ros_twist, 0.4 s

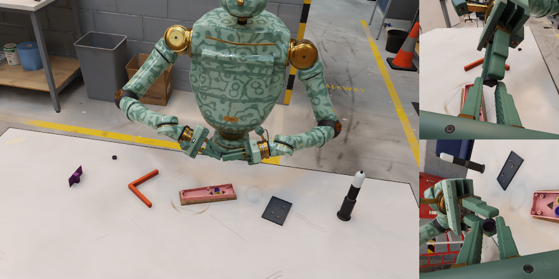R 421 -13 919, 0 91 -42, 51 -36 -78, 20. L 421 9 910, 21 -95 -24, -95 -14 -28, 19. Base. Camera 1409 75 1739, -79 -10 -61, -16 99 5

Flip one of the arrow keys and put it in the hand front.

right_twist: {linear: {x: -0.001, y: 0.000, z: -0.003}, angular: {x: 0.02, y: 0.00, z: 0.00}}
right_gripper: {position: 0.015}
left_twist: {linear: {x: 0.000, y: 0.000, z: 0.000}, angular: {x: 0.00, y: 0.00, z: 0.00}}
left_gripper: {position: 0.015}
cmd_vel: {linear: {x: 0.000, y: 0.000}, angular: {z: 0.000}}
